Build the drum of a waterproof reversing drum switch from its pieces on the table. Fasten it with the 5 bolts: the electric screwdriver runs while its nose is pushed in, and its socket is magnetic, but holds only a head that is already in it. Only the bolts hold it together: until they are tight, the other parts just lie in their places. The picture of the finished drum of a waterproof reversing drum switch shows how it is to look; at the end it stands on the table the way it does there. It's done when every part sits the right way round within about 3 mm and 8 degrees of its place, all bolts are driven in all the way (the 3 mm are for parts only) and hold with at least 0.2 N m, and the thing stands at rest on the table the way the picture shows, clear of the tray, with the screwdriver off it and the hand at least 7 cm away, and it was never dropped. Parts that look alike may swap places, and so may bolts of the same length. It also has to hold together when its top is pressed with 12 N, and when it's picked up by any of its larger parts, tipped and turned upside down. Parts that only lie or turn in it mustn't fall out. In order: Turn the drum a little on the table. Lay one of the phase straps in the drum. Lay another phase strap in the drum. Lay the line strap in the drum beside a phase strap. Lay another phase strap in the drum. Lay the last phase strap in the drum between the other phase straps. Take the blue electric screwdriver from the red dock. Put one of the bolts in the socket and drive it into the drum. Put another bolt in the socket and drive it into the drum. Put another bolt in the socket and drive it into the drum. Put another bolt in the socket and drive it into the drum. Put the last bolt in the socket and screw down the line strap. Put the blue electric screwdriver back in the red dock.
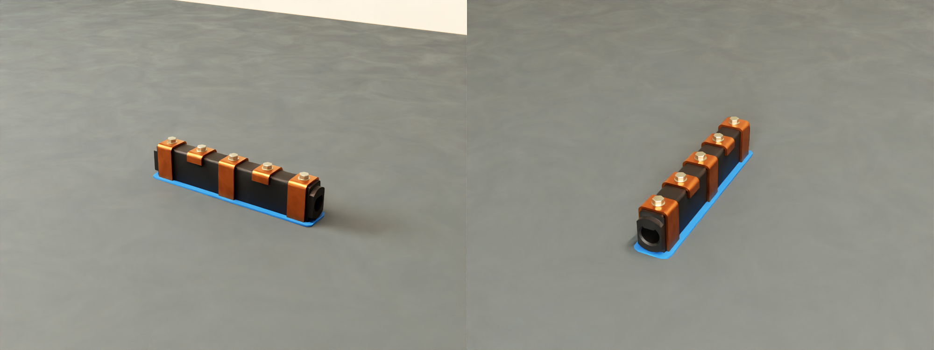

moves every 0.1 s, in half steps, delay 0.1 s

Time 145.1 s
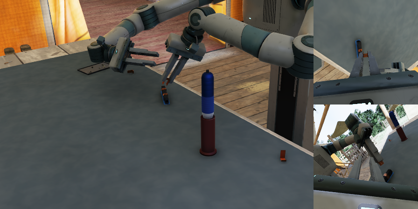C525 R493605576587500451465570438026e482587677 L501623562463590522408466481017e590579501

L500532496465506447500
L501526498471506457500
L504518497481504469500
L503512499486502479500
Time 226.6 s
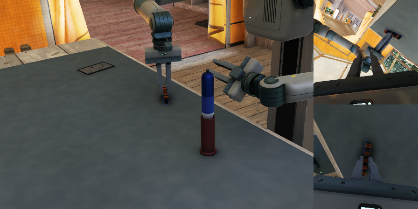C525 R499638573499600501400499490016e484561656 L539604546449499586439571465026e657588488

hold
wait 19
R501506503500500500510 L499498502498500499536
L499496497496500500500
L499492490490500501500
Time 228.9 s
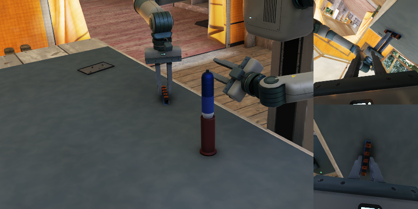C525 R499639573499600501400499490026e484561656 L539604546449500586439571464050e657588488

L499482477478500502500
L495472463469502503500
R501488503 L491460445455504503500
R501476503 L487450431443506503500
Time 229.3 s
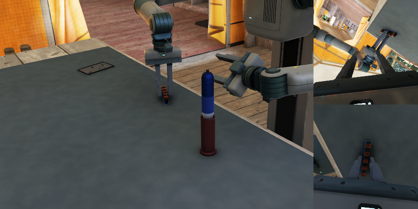C525 R499639573499600501400499490026e484561656 L539601541449510586438565456062e657584487

R500460504 L484444416435510503500
R499448506500498500500e498466504 L483440406428512502500
R489444517500492500500 L483442402427516501500
R476448532499486502500 L483442402425520500500
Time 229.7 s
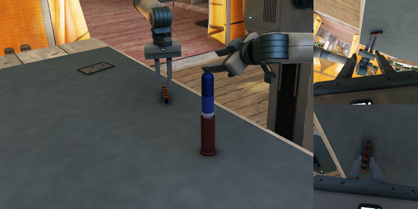C525 R499633574499600501401499490026e484558656 L536593527454540579434545439062e652572484

R459460558500480500500 L483444402426524498500
R443468576500476500484 L482444404427528496500
R432474591502472501500 L482444404429530493500
R424478597501470503500 L484446405430532491500
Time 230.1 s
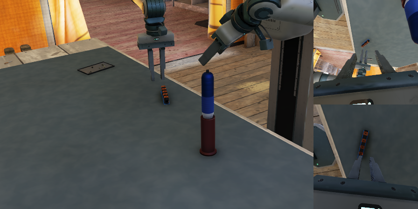C525 R491626583499600500402499478013e481553665 L533583509465571561425518436062e640559483

R420480600501468503500 L485448403431536489500
R417484601502468501500 L486452401433538486500
R416490602504468502500 L485460403434540482500
R416494604504468502500 L486468405438538480500e404420541
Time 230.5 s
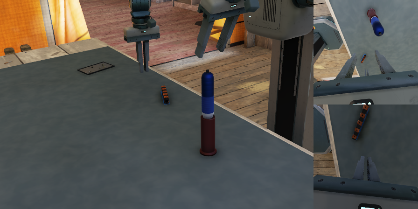C525 R477623599498600500408498460010e478552681 L531575492480591535414501449062e624545486

R415496606503468504500e499498589 L486482417447536480500e422426542
R415496606504468502500 L490498431456530480500e441438536
R417498605504468502500 L493512451466524483500
R418500603504468502500 L496522470474518488500
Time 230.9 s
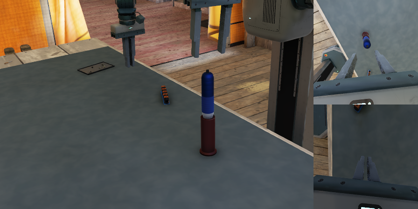C525 R462623616496600501417498444010e477551697 L528572478495599510406499467062e611533492

R419506602504468502500 L498522487483512493500
R419508602504468502500 L499514497
R421508603504468502500
R418510603503468504500
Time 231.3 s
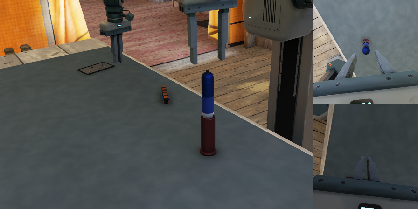C525 R448624633495600502429498429010e478552711 L528576475500600500404500473062e608531493

R418514603503468504500
R419518602504468502500
R420522600504468502500
R421526598504468502500
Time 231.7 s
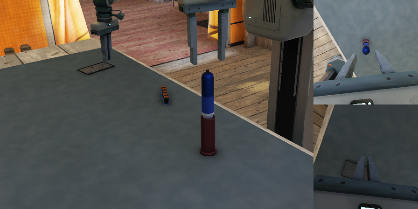C525 R434627650494600502444499417010e481554721 L528576475500600500404500473062e608531493

R429530591504470502500
R442534580504474502500
R459534558503480504500
R476530535501486503500
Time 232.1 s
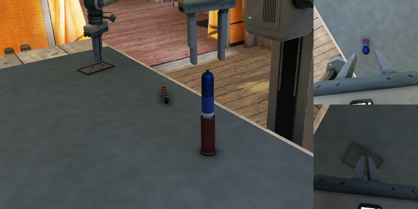C525 R422632665494600503459500409010e482557727 L528576475500600500404500473062e608531493

R490522518501492503500
hold
R501502503
hold
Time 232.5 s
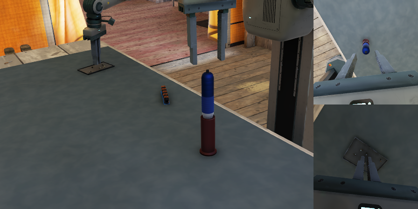C525 R420636668492600503463500407010e483559728 L528576475500600500404500473062e608531493

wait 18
R503506499500504500500 L503512499
R503514499500508500500 L501530498
R503522499500510500500 L502558496
R503524499502510501500e494506485 L500580496
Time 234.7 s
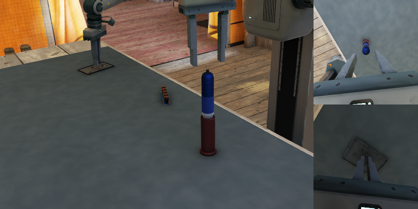C525 R420637668492600503462500408010e483560728 L528577475500600500404500473062e608532493

R503520499502508501500 L502598496e506544489
R504514500 L501604498
L500600500
R504502502 L501590503
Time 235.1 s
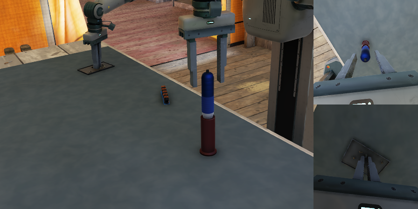C525 R420641668492600504457501410010e482560727 L527593474500600500404500473062e610539491

L502572501
L502552501
L502530501
hold
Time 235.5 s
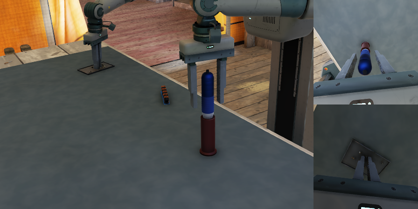C525 R420641668492600504457500410010e482560727 L527606475500600500404500473062e611545490

hold
hold
L502498501500500500460
L502498501500500500460
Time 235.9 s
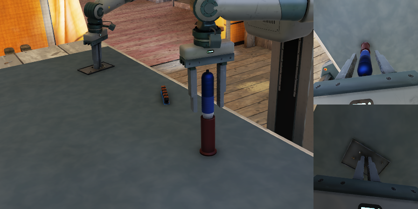C525 R420641668492600504457500410010e482560727 L527608475500600500404500473062e611546489

L502498501500500500460
L498498499499500502490
L498498499499500502490
L498498499499500502490
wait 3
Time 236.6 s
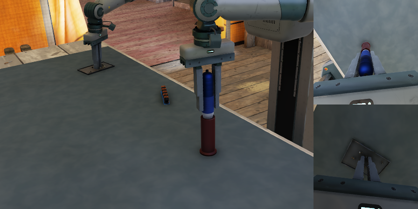C525 R420641668492600504457500410010e482560727 L528608475501600501404501473033e611546490

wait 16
L498492499
R499500502 L498478499
R498500504 L500456500
L500428500
L504408502
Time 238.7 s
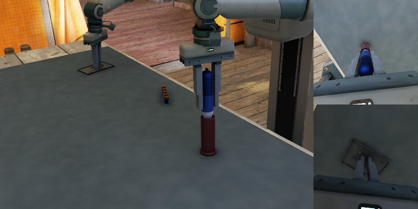C525 R420641668492600504457501410010e482560727 L527605474500600500404500473033e611544490

R501500503500500500500 L504396502
L503396504
L501404503500502500500
L498418512500508500500
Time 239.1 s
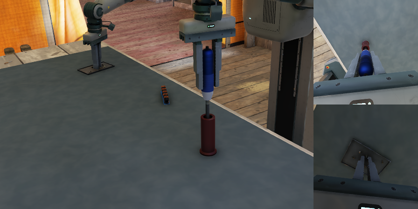C525 R420641668493600504457500410010e482560727 L527588474500600500404500473033e609536492

L495434529500518500500
L491446554500528500500
L483458582500540500500
L477466604500548500500e473478517
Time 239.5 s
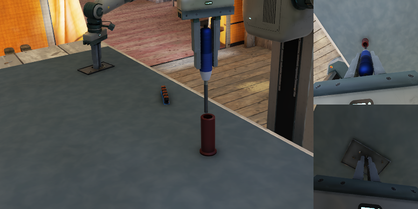C525 R420641668493600504457501410010e482560727 L526578480500600500401500484033e607532494

L473472620500552500500e472464521
L473476629500554500500
L471480632501556498500
L471484632503558499500e451482530
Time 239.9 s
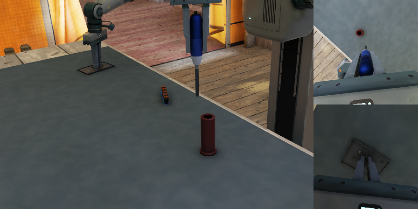C525 R420641668493600504457500410010e482560727 L521573499500600499401500514033e603527497

L467490630503558499500
L468494629502556501500
L468496629502556501500
L468498629500556500500
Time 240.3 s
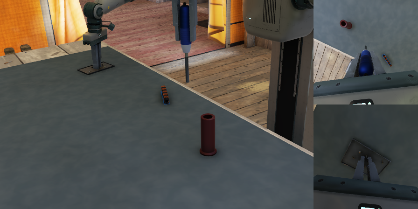C525 R420641668493600504457500410010e482560727 L516572518500600500410500543033e597525501

L467500630500556500500
L466504632500556500500
L468508633502556501500
L469510631502558501500
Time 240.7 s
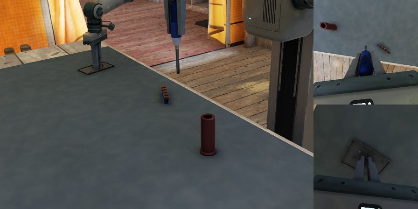C525 R420641668493600504457500410010e482560727 L510573540500600500428501570033e586524508

L468514629502558501500
L467518626502556501500
L467524623500556500500
L471530612500552500500
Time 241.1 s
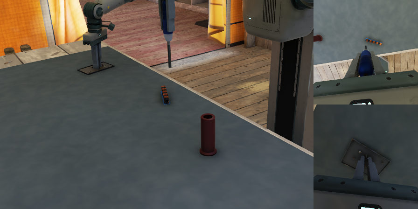C525 R420641668493600504457500410011e482560727 L503576562500600500455500590033e574525517

L475534596502546501500e446518557
L483534573502538501500
L490532547502528501500
L497522526502518501500
